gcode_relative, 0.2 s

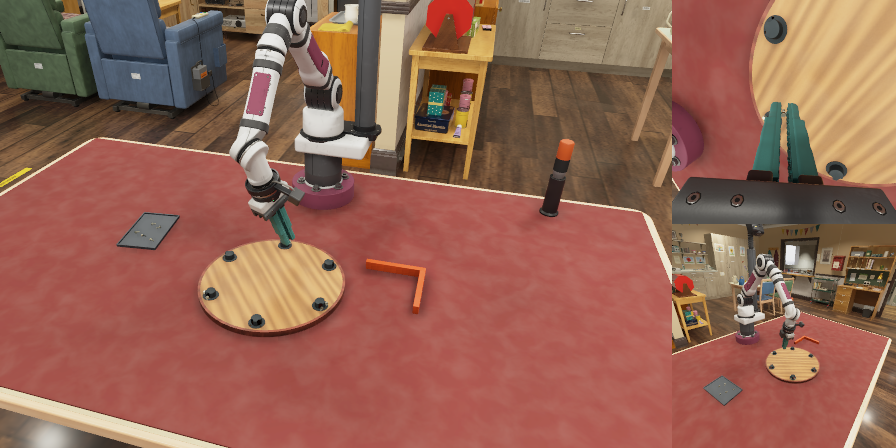R 333 18 77, -29 17 -94, 86 -39 -33, 6. Camera 1225 368 724, -81 -22 -54, -27 96 1

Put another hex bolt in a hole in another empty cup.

G91 G1 X0.6 Y29.5 Z-1.2 A-5.1 B-3.1 C5.2 S0.0
